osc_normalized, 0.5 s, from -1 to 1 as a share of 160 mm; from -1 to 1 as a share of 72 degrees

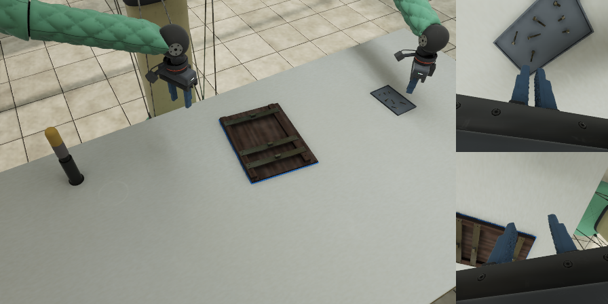R 593 -184 200, 0 0 -100, -90 -43 0, 47. L 809 626 77, 0 -1 -100, -63 78 -1, 10. Base. Camera 1433 -460 966, -58 30 -76, 47 88 -1

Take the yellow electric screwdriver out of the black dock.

[-0.061, -0.675, 0.187, 0.001, 0.000, 0.211, -0.03, 0.000, 0.000, 0.000, 0.000, 0.000, 0.000, 0.82, 0.000, 0.000, 0.000]
